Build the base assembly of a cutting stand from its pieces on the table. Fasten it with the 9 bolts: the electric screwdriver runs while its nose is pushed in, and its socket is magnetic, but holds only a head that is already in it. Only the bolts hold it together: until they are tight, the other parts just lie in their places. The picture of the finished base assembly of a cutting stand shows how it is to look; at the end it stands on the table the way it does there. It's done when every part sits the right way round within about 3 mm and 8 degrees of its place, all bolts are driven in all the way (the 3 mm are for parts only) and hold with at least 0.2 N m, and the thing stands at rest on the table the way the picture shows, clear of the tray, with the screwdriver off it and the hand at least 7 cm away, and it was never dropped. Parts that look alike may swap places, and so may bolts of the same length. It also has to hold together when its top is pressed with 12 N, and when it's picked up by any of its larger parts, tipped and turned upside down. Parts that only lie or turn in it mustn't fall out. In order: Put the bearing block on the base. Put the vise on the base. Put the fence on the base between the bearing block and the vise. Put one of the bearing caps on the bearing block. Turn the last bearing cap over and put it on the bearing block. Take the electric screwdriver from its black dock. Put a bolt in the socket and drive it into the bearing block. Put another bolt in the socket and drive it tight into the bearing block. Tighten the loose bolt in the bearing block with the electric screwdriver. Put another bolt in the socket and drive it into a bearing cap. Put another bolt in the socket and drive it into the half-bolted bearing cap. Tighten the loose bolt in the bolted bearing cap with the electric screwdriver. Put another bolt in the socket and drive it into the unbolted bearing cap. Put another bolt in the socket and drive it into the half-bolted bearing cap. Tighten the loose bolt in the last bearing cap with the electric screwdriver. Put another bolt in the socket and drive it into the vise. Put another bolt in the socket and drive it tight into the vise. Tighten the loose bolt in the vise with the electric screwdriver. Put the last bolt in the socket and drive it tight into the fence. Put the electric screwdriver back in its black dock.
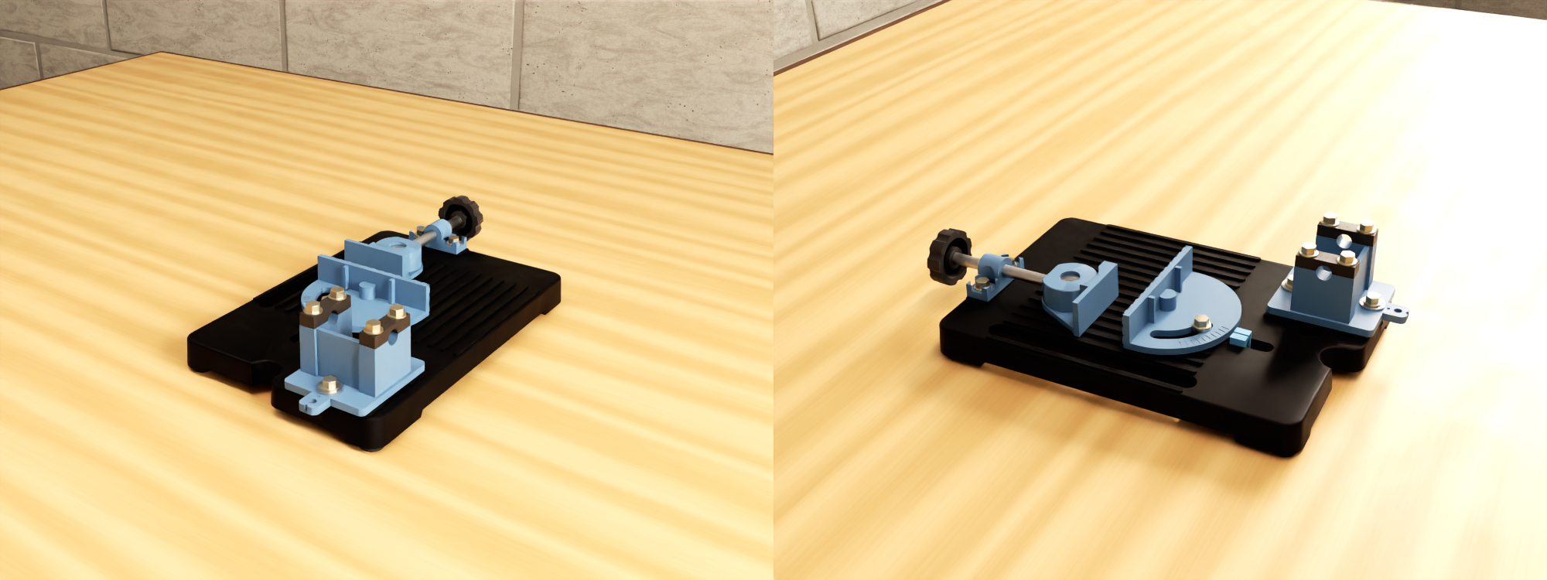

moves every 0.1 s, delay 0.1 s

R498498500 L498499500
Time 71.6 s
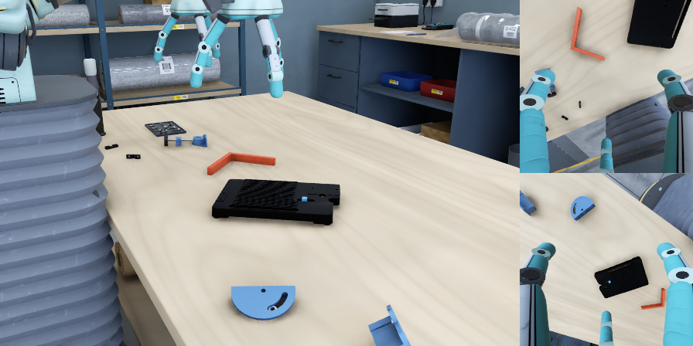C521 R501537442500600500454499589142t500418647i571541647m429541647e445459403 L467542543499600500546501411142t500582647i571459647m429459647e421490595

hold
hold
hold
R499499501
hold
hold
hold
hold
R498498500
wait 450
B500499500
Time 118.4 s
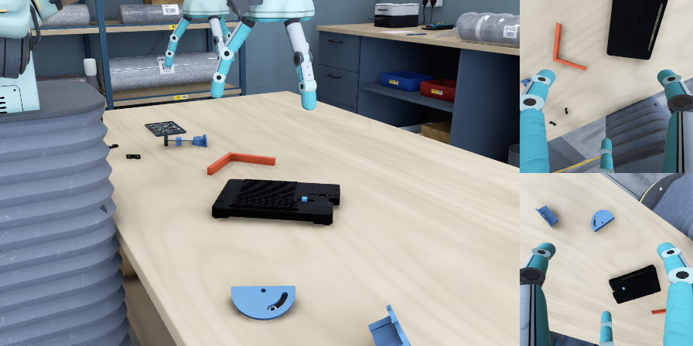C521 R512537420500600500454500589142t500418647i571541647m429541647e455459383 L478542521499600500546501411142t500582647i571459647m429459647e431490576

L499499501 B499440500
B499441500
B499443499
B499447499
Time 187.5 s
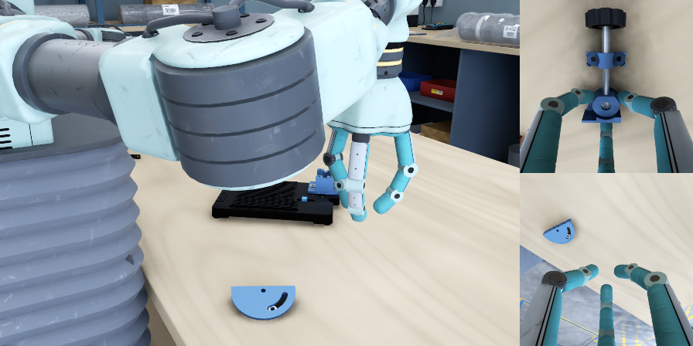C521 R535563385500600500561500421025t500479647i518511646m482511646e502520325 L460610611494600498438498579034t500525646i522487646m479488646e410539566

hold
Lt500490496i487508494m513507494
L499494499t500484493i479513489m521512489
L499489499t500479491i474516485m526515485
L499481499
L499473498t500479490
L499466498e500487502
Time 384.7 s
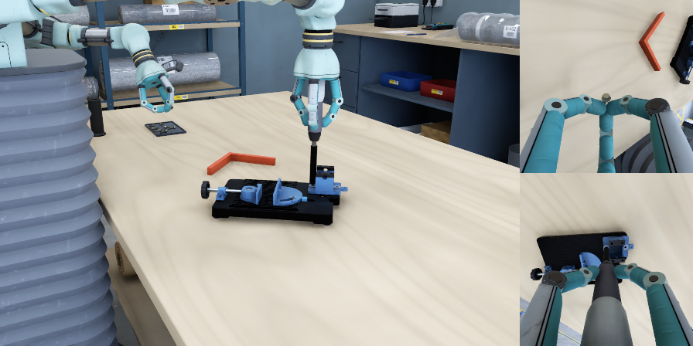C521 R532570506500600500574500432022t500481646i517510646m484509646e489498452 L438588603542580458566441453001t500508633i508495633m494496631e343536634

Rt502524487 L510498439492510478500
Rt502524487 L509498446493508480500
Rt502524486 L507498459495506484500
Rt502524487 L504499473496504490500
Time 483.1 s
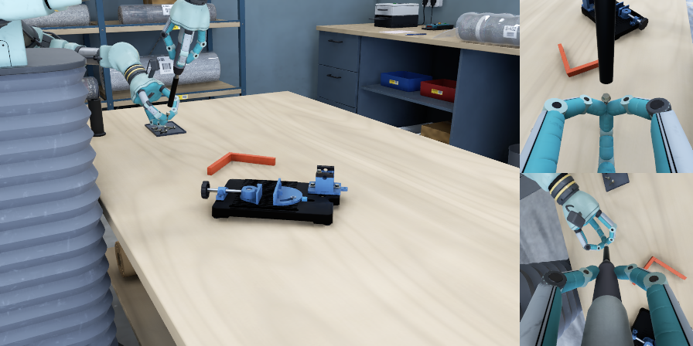C521 R456545563471591529588538471022t500481645i516510646m484509646e485493476 L444587577556562445459462417001t500509632i507495632m494497631e343546629

R498501500t502525486
R499501499t502525486
R499500499t502525486
Rt502525486m524486484
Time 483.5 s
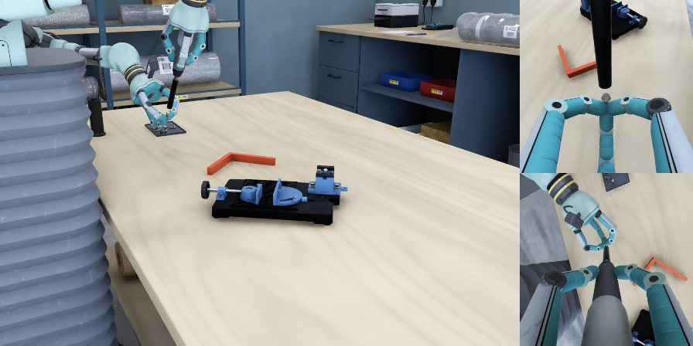C521 R456546564471591529588538471022t500481645i516510646m484509646e485494476 L443587577556562445458463417001t500509632i507495632m494497631e343546629

Rt502525486
Rt502525486
R499498498t502525486
Rt502525486
Rt502525486
Rt502525486
Rt502525486
Rt502525486
Rt502525486
Rt502525486
Rt502525486
Rt502525486
Rt502525486
Rt502525486
Rt502525486
Rt502525486
Rt502525486
Rt502525486
Rt502525486
Rt502525486
R499499499t502525486
R498502500t502525486
R497503500t502525486
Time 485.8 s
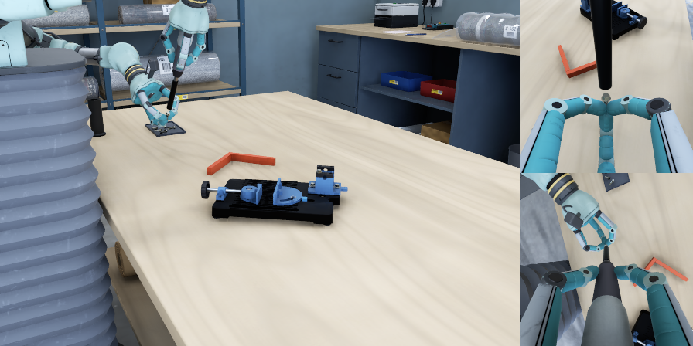C521 R456547564471591530588538471022t500481645i516510646m484509646e485494476 L443587577556562445458463417001t500509632i507495632m494497631e343546629

R497504500t502525486
R498503500t502525486 L499497499
R498502500t502525486
R499501499t502525486
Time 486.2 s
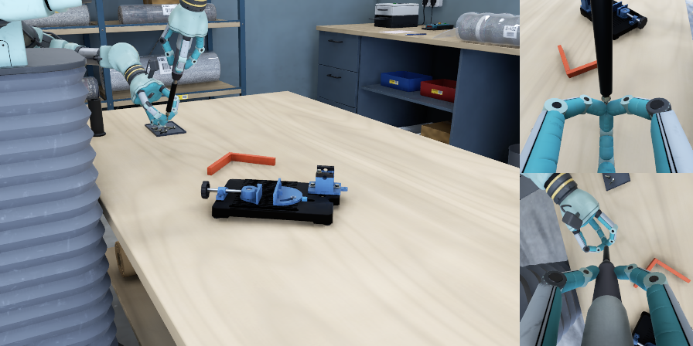C521 R455549564471591529588538471022t500481645i516510646m484509646e485495477 L443587577556562445458463417001t500509632i507495632m494497631e343546629

R499500499t502525486
R499500499501499500500t502525486
R500499499502496499500t502525486
R499499499501499500500t502525486 Lm502501498
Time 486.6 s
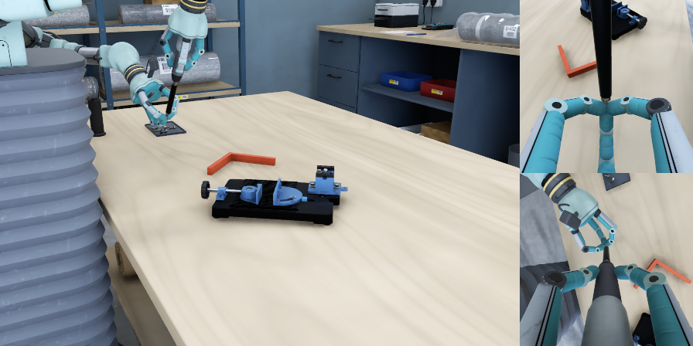C521 R455549565471591530588538472022t500481645i516510646m484509646e485496478 L443587577556562445458463417001t500509632i507495632m494496631e343546629

R499498499498505502500t502525486 Lt500496497i496505496m503502498
R498499498498505501500t502524486 Li496506495m504502497
R498499498501498499500t502525486 Lt500495496i495507495
R499499498501496498500t502525486i470478476 Li494507494m505503496
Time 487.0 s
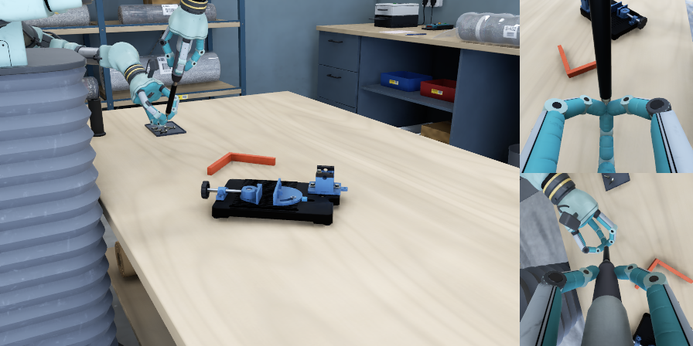C521 R455550565470591530587539469022t500481645i516510646m484509646e485496478 L443587577556562445458463417000t500509632i507495632m494497631e343546629

R500499498499503501500t502525486 Lt500494496m506503496
R500499499499504501500t502524486 L500498498t500494495i493508493
R499500500501497499500t502524486 Lt500493495m507504495
Rt502524486i470478475 Li492509492m507504494
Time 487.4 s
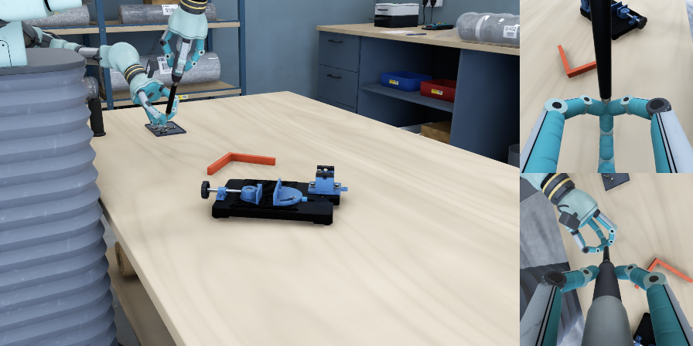C521 R455550565470591530587538469022t500481645i516510646m484509646e485496477 L443587577556562445458463417000t500509632i507495632m494497631e343546629

R498500499500498499500t502525486m524487484 Lm508504494
R498500499499503501500t502524486
Rt502524486
Rt502524487i470478476
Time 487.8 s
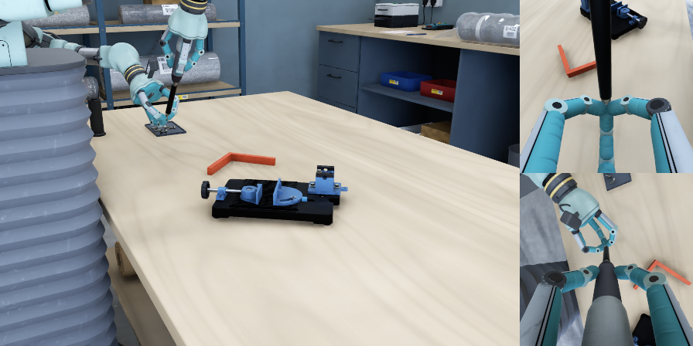C521 R455550565470591529588538472022t500481645i516510646m484509646e485496478 L443587577556562445458463417000t500509632i507495632m494497631e343546629

R499500498t502524486 Lm508504493
Rt502524486
Rt502524486
Rt502524487
Rt502524487
Rt502524486
Rt502524486
Rt502524486
Rt502524486
Rt502524486
Rt502524486i471478476
R499499499t502524486
R499498498t502524487
R500497498501498499500t502524487i470478476
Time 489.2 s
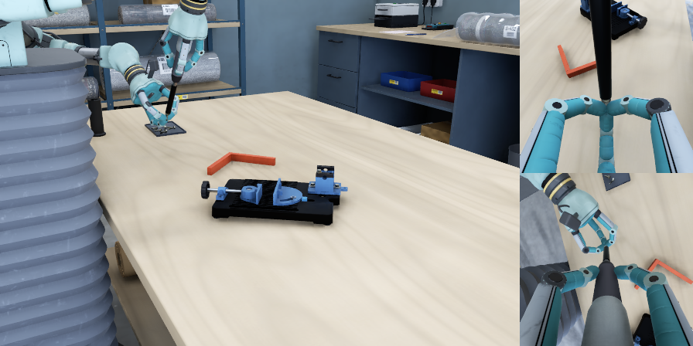C521 R455550565470591530588538471022t500481645i516510646m484509646e485496478 L443587577556562445458463417000t500509632i507495632m494497631e343546629

R500498499502494498500t502524486
R500498499502496498500t502525486
R498499499498506502500t502524486
R498499498497509503500t502524486i470478475
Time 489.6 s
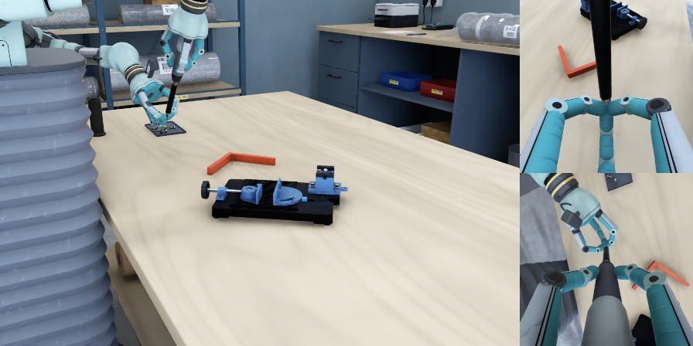C521 R455550565470591530589538475022t500481645i516510646m484509646e485496478 L443587577556562445458463417000t500509632i507495632m494497631e343546629

R499500497500499499500t502524487i470478476
R500500498502493497500t502525486i471478476
R500500499500502500500t502524486
R499499500498507502500t502524487
